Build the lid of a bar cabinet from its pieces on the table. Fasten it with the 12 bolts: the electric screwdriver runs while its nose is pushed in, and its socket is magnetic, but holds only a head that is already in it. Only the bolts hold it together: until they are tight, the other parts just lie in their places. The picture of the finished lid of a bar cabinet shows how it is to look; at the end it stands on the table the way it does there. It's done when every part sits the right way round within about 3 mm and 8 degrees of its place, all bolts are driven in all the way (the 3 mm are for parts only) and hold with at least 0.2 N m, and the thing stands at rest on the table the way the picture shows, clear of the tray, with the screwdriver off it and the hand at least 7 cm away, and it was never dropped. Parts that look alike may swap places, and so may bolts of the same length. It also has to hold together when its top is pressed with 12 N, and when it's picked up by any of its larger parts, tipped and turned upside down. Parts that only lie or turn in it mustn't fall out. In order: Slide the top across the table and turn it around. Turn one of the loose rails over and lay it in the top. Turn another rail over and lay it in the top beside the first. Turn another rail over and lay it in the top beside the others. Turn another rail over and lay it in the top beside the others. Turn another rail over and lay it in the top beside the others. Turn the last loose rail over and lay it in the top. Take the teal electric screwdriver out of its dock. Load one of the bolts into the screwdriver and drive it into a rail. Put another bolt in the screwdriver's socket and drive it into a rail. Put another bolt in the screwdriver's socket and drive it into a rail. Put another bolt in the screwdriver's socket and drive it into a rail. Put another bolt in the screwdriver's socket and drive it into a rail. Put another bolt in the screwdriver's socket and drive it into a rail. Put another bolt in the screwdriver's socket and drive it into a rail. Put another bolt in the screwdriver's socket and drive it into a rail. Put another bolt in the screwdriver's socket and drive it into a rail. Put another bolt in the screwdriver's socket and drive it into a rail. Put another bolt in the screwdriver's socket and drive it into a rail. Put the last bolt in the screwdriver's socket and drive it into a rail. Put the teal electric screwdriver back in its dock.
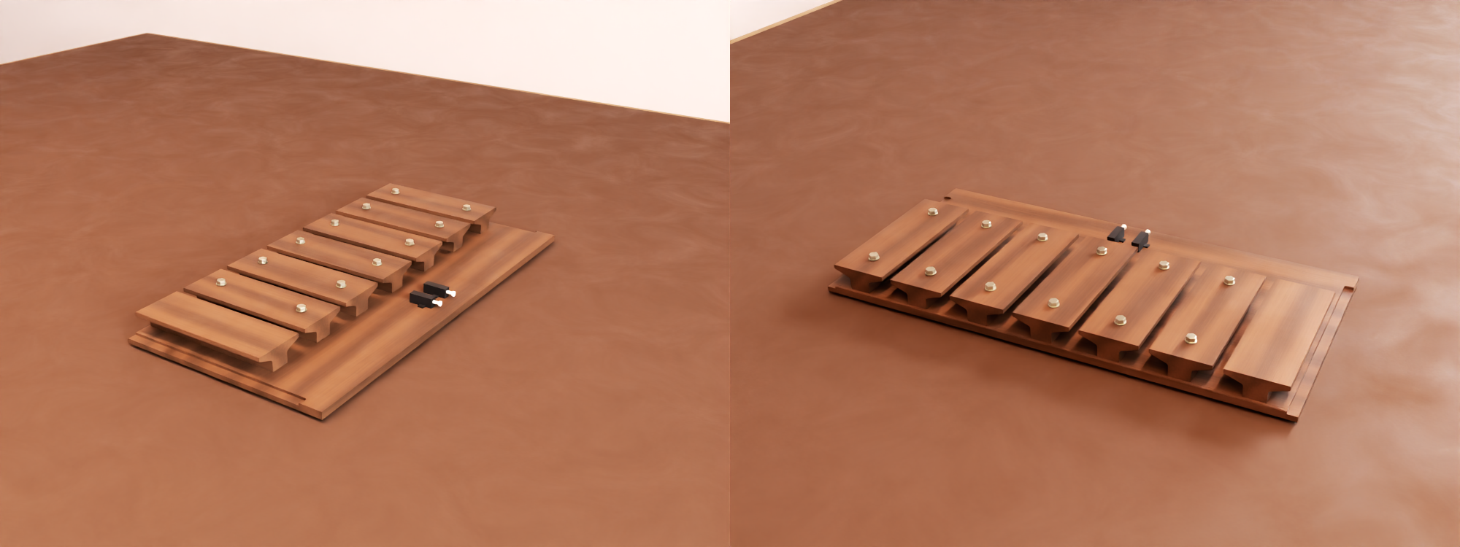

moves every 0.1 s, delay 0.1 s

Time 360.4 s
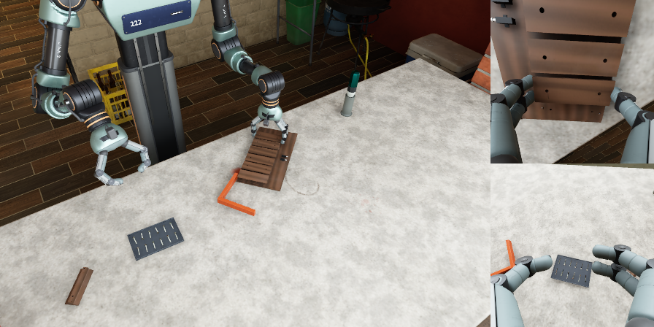C545 R427675412547571448426500433047t500468630i512531631m488531631e348670491 L522735523501600499404501529099t500559645i512444647m488444647e481679591

R504506496505503500500t500500499i500501500m500500501 Lt500503500i500497500m500497500
R506522494511508502500i500501501m500502501 L500497500t500504500i500496500m500496500
R507536494517513503500i500502501 L501495500t500505500i500495500m500494500
R509545494523517504500m500501500 L501492501t500503500m500496500
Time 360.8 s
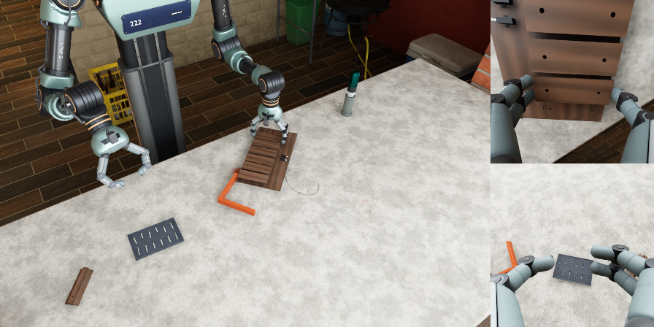C545 R429681410543577452421506439045t500469629i512530630m488530631e360673490 L522734523501600499404501529106t500563645i512440647m488440647e481679591

R511548493526521506500 L500489501i500497500
R512547493526524508500 L499487501
R512547495526526510500 L499487500
R511544496522524511500 L501483499499499500500
